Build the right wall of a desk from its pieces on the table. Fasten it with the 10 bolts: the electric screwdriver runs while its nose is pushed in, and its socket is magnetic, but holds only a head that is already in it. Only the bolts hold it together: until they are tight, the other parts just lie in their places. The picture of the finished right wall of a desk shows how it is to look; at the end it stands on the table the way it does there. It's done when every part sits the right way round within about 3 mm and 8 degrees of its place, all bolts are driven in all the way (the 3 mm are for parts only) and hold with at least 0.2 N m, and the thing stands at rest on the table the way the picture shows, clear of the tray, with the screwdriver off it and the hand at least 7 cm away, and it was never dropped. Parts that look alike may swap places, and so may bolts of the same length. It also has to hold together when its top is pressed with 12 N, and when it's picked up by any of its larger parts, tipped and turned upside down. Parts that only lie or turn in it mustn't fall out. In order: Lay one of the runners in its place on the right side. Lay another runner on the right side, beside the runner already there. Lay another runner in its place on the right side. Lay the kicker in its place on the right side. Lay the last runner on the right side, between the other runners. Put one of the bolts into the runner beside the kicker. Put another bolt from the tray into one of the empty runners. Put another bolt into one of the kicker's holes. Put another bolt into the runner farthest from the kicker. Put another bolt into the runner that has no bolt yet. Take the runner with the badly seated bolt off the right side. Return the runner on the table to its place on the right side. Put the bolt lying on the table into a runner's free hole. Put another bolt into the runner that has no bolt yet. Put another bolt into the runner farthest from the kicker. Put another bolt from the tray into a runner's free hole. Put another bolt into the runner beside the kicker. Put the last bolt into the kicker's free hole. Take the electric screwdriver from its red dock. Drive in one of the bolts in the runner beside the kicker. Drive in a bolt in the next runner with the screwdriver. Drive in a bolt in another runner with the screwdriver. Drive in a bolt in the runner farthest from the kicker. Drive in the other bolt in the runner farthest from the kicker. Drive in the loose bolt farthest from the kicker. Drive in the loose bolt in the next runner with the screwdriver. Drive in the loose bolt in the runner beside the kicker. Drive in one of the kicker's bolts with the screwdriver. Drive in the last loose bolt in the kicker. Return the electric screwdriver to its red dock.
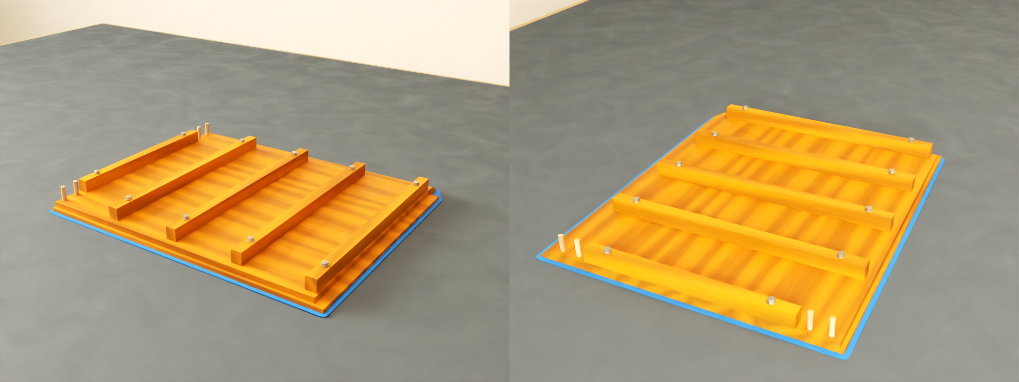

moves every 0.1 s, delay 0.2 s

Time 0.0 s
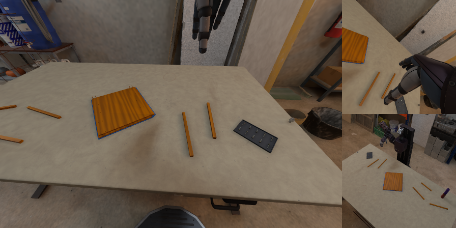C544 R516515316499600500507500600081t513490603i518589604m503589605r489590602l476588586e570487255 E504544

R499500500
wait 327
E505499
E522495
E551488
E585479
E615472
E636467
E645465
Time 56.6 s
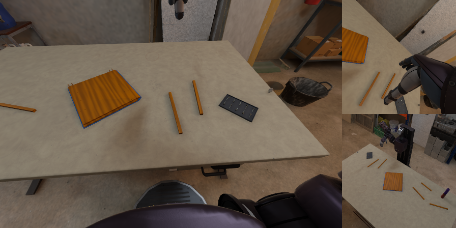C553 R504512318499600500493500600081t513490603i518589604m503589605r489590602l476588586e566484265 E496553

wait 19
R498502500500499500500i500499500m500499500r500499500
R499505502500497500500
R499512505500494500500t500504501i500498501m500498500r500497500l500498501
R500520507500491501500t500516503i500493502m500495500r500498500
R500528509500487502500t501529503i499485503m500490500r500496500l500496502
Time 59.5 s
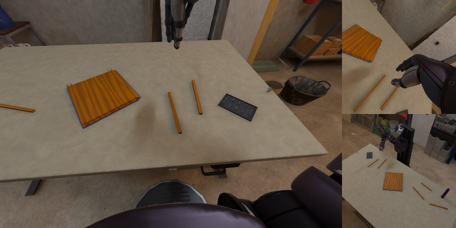C553 R505533325496600499460499592021t514535603i517563607m503573605r490582602l476582589e578496276 E496553

R504536514499482502500t498477504i500507499m500498500r500489500l500490503e517528517
R503537513499482503500t498466505i501515500m500505501r500494500l500495502
R502537512499482502500t499477502i501508499m500501500r500493500l500495501
R501537511499481502500r500498500
R501536510499481502500t500500499i500497500m500496500r500495500l500497500
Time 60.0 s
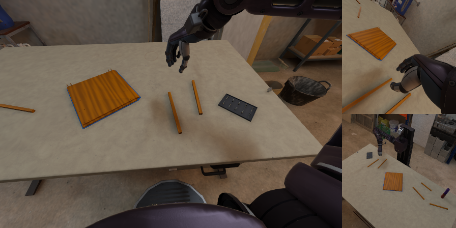C553 R507554332493600495431498573049t513511605i518571605m503572606r490574602l477573592e586512287 E496553

R502537511499482502500t500502500l499499499e503529515
R502537511499482501500t500505500i500495500m500495500r500495500l499501499
R501536510499481501500t500505500i500497500m500499500r500496500l499499498
R499533507499481501500t501516498i500492499m500496499r500496500l499498498
R497528502501482500500t502530492i499485497m500492498r500497500
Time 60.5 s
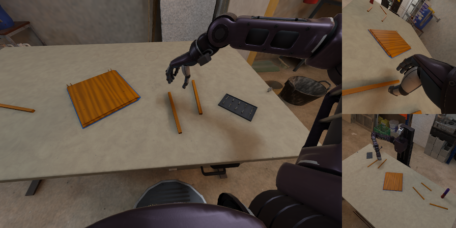C553 R508573338492599490411498545043t513512604i518567605m503567605r490567602l477568593e587529295 E496553

R495520496502482499500t502529491i499484497m500490498
R493513491503482499500t499490502i500503501m500499501
R493510488504483499500e495505505
R494508486505483498500
R496508487505483498500
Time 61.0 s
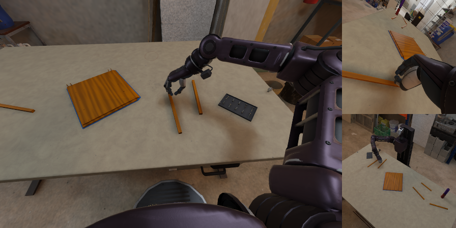C553 R506584336496600492401497513024t513524603i517559605m503562605r490564602l477566592e584537300 E496553

R498509490504484499500t500497500
R499511493504486500500i500501500
R499511495503489500500
R499511496502493500500
R499509497
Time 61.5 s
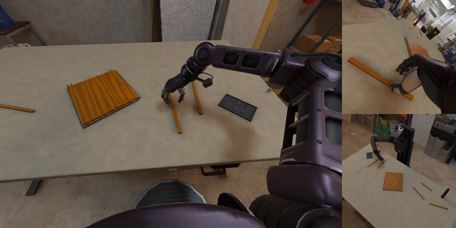C553 R505590332499600499401499485036t512515604i518563605m503563605r490564602l477566592e583541302 E496553

R500505498500499499500
R500502499
hold
hold
hold
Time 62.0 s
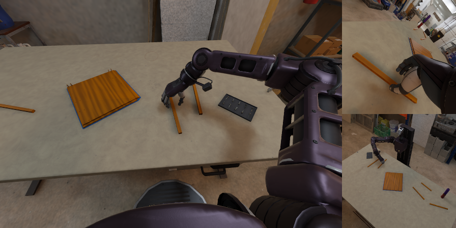C553 R505593331500600500402500482036t512515604i518564605m503563605r490564602l477566592e583543302 E496553

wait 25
R497501499
R492503498
R489506496
R489508496500499500500
R492509497e495501503
R496508498
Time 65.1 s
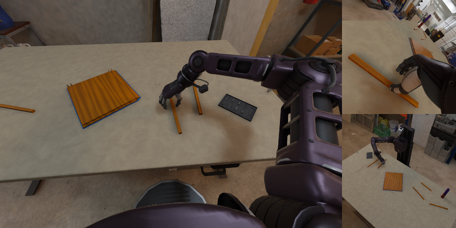C553 R501596330500600499402500481036t512515604i518564605m503563605r490564602l477566592e580544304 E496553

R499506498
R501505499
R501503499
R502502500
R503502500
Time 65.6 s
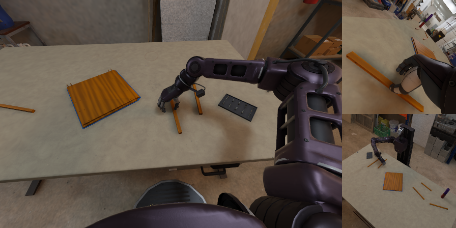C553 R501598330500600500402500481036t512515604i518564605m503563605r490564602l477566592e580545304 E496553

R503503500
R502503500
R502503501
R502503501
R502502501
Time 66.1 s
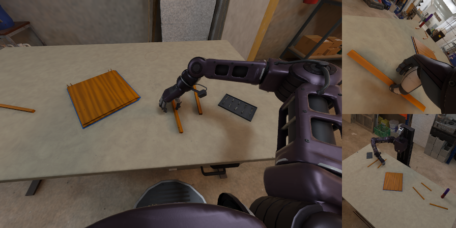C553 R503599331500600500402500481037t513514604i518564605m503563605r490564602l477566592e581545304 E496553

R503502500t500502500
R505502500
R507501501t500504500i500498500m500498500r500493500l500494500
R507499501t500509498i500495499m500497499r500497500l500497500
R506499501t500510498i500494499m500496499r500496500l500497500
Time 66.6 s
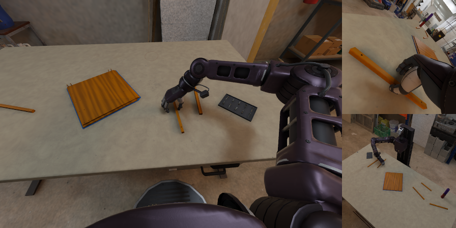C553 R505600331500600500402500481036t513515605i518563605m503563605r490563602l477565592e583546303 E496553

R505499501t501510498i500494499m500496499
R503499501t501508499i500495500m500496500r500499500
R501499500t501507499i500495500m500496500
Rt499493502i500503501m500501501
hold
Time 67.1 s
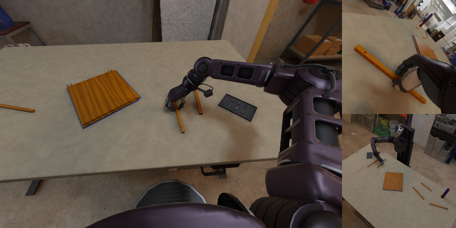C553 R508600332500600500402500481016t514528602i518555605m503557605r490559602l476562592e584547302 E496553

hold
hold
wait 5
R500499499
R500499500501501500500t500505500i500495500m500495500r500495500l500495500
R500499500
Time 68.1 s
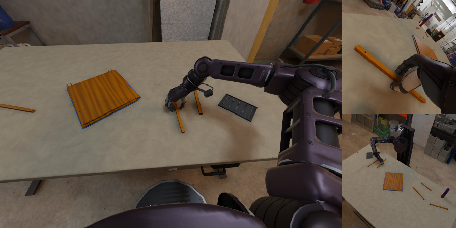C553 R508600332500600500402500481027t512520604i518559605m503559605r490559602l476562592e584547302 E496553

Rt500505500i500495500m500494500r500495500l500495500
Rt500504500i500495500m500494500r500494500l501495500
Rt500504500i500495500m500494500r500495500l501495500
Rt500504500i500495500m500494500r500494500l500495500
Rt500504500i500494500m500494500r500494500l500495500
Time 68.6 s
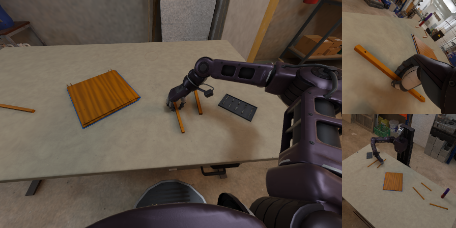C553 R508600332500600500402500482013t512526604i518552605m503551606r490551602l477554592e585547301 E496553

Ri500494500m500498500r500494500l500495500
Rt500500499i500494500m500500499r500499499l500495500
R500497499t500504499i500498499m500497499r500498499l500493500
R500494499t501507498l500494500
R499487499m500497499r500499500
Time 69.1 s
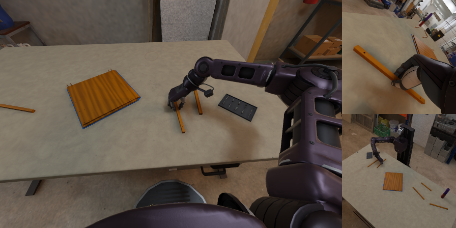C553 R508599332500600500402500482009t512526605i518546606m503547605r489547602l476546592e585546301 E496553

R499481499i500498499e500489498
R499479499t500505499
R498479498i500496499
R498483499r500499500
R499489499
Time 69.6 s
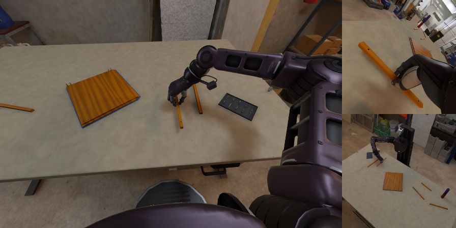C553 R508589332500600500402500482008t513527605i518548606m503547606r489546602l477542592e585541301 E496553

Ri499497499
hold
Rt499506499
hold
hold
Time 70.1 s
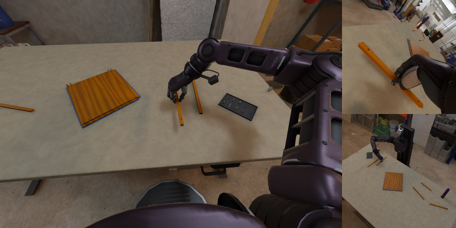C553 R508586332500600500402500482008t513527605i517547606m503547605r489545602l477542592e585540300 E496553

hold
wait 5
R498499500
R493498500500502500500
R486497499500505500500
R477496499500509500500
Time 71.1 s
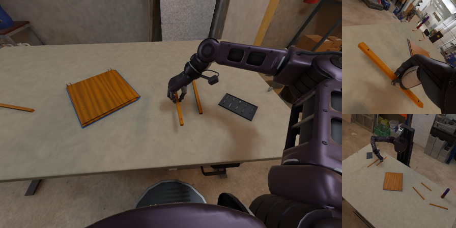C553 R508586332500600500402500482008t513527605i517547606m503547605r489545602l477542592e584539301 E496553

R469496499500512500500e483486508
R462497500500515500500
R458497500501517500500
R454497500501518501500e465478509
R453498499500518501500
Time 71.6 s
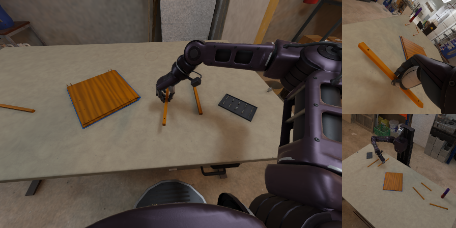C553 R492586332500600500400500504008t513527605i517548606m503547605r489545602l477542592e573533306 E496553

R452499499500518500500
R453500499501518500500t499506498e451474501
R454501500501519501500
R455503500501518501500e451487499
R454504501500518500500
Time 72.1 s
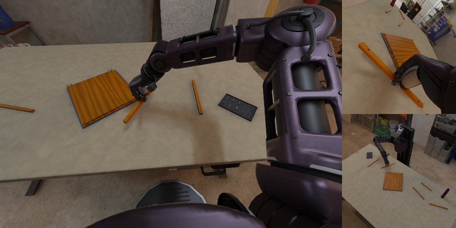C553 R468585333500600500407500536007t512527605i517548606m503547605r489545602l477542592e549520308 E496553

R454506501500518500500e449502498
R457507501501517500500e455511498
R461507500501516501500e462519500
R470508499501513501500e471520501
R479508499501509500500e479518501
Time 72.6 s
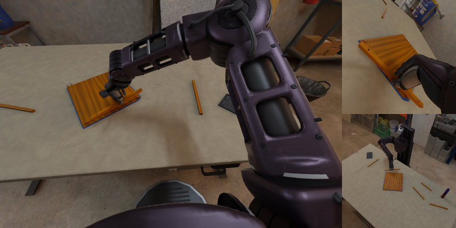C553 R444588333500600500423500564007t512527605i517548606m503547605r489545602l477542592e524524308 E496553

R488507500501505500500
R495505500e496510502
hold
R500500499
hold
